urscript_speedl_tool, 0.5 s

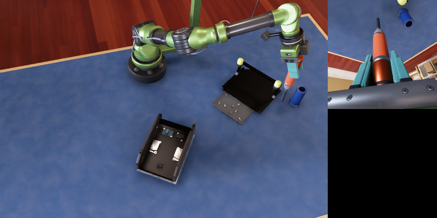R 442 803 717, 37 91 -19, 48 -1 88, 34. Camera 1086, 0 82 57, 100 0 0

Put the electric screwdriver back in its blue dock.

speedl(in_tool([-0.070, 0.179, 0.049, -0.15, -0.03, -0.29]), a=5)
rq_move(255)
